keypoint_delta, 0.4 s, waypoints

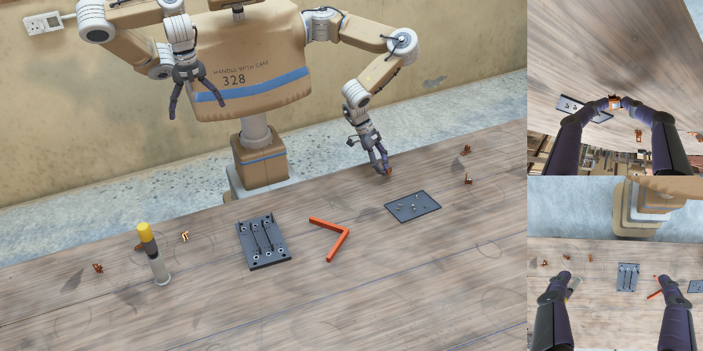R -268 638 1172, 0 100 0, 96 0 29, 126, tips 0 -74 146, 0 74 147. L 293 984 1250, 36 86 -36, 50 14 85, 15, tips 0 17 146, 0 -15 147. Base. Camera 1025, -7 61 79, 99 12 0

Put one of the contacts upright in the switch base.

R500500500500500500500500500 L480476472393523508413522532t500496499i500504498
